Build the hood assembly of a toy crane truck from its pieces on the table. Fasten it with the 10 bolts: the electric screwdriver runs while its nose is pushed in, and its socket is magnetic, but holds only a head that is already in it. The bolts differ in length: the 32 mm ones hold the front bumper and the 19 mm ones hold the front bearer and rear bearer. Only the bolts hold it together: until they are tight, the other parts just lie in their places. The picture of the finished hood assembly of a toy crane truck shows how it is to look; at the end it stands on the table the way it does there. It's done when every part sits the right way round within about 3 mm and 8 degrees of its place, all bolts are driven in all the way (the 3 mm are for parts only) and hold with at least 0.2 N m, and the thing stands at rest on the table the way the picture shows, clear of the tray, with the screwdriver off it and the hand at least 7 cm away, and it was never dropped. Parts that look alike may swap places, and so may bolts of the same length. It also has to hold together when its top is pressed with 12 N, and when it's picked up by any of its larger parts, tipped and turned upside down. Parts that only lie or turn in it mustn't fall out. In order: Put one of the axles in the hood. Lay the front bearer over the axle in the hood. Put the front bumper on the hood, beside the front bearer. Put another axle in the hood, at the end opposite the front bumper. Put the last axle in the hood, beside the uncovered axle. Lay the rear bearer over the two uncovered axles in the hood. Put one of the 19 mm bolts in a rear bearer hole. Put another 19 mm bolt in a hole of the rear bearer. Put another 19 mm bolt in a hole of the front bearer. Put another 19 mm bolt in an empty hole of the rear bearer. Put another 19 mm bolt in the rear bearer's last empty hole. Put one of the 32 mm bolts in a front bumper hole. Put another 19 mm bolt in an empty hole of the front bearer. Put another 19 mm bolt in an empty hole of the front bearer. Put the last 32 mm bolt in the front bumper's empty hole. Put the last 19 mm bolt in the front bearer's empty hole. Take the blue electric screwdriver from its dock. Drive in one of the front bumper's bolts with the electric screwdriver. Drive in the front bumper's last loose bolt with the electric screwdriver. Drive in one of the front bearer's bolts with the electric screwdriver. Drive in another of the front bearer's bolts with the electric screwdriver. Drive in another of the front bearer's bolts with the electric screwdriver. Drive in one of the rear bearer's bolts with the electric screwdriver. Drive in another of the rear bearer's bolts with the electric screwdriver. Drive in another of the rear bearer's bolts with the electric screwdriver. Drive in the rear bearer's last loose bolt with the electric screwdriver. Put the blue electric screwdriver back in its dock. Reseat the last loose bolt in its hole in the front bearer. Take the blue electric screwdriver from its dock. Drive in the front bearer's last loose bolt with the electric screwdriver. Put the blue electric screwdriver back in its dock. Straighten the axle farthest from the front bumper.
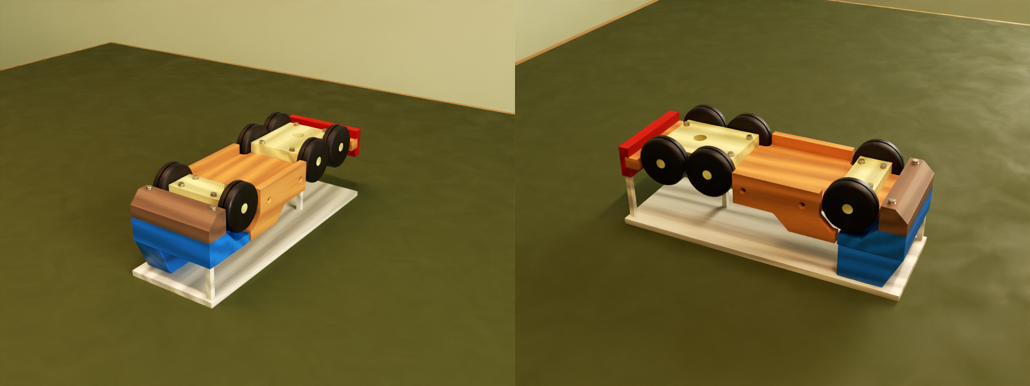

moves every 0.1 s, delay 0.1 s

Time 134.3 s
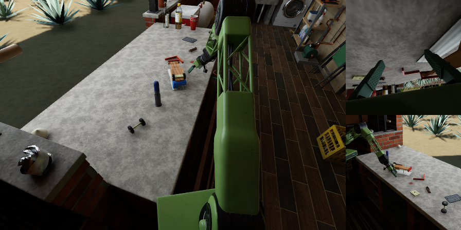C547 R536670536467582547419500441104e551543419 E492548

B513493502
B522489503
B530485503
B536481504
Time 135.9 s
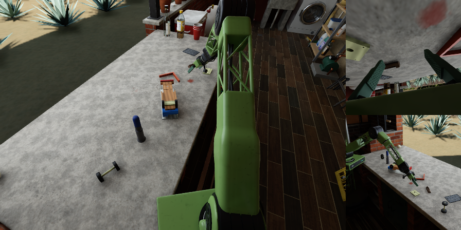C547 R536670536467582546419500441104e552543421 E492548

B540476505
B533479504
B526483503
B519488503
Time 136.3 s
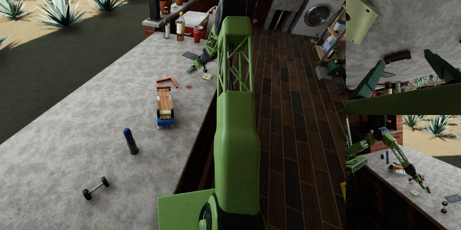C547 R536670536467582546419500441104e551543418 E492548

B512493502
hold
hold
hold
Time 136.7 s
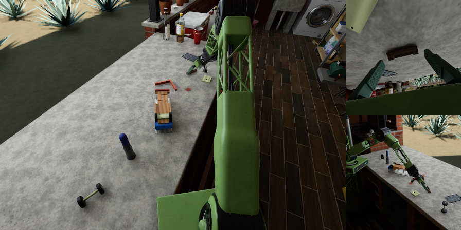C547 R536670536467582546419500441104e551543419 E492548

hold
hold
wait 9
R500501500
R501504501
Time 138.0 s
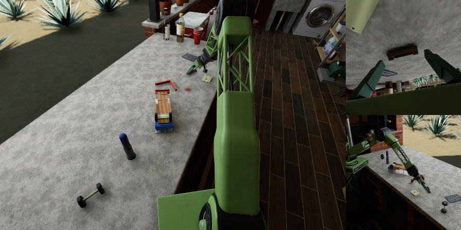C547 R536670536467582547419500441104e551543419 E492548

R501506502
R502506502
R501503501
hold
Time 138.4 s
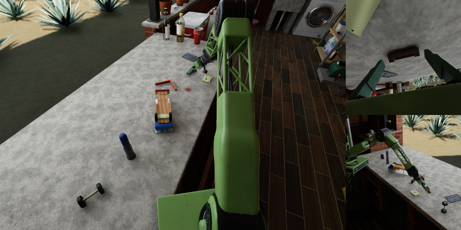C547 R537673536467582546419500441104e551545420 E492548

hold
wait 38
R499501501
R498503504
R496504506
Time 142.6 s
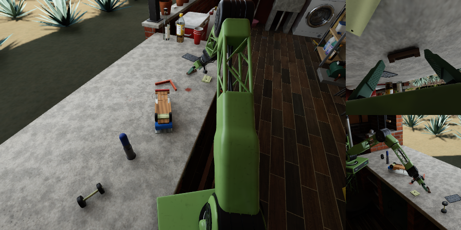C547 R536673538467582546419500441104e551545420 E492548

R495505508
R495506507500499500500
R496508506
R496508505
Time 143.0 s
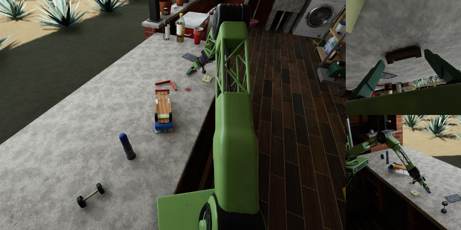C547 R534676540466582546419500441104e550549422 E492548

R496510506
R497510506
R498508504
R499503502
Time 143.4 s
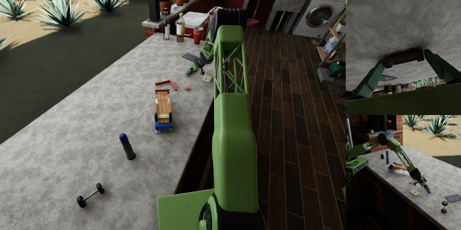C547 R533680542466582546419500441104e549553425 E492548

hold
R500500500
R500500500501500500460
R500500500500500500460
